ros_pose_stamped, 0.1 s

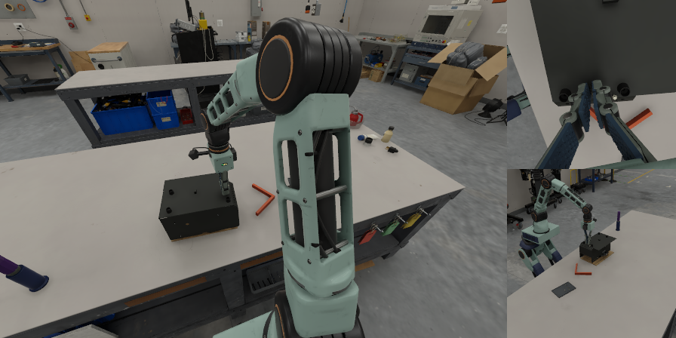R 501 51 176, 0 0 -100, 100 8 0, 6. Base. Camera 0 108 691, 72 -25 -65, -32 -95 0
pose: {position: {x: 0.5011, y: 0.0506, z: 0.1759}, orientation: {x: -0.680, y: -0.733, z: 0.000, w: 0.003}}
gripper: {position: 0.0062}
base: {forward: 0.0000, left: 0.0000, turn_left: 0.000}

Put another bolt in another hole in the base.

pose: {position: {x: 0.5012, y: 0.0497, z: 0.1745}, orientation: {x: -0.681, y: -0.732, z: -0.001, w: 0.002}}
gripper: {position: 0.0001}
base: {forward: 0.0000, left: 0.0001, turn_left: 0.000}
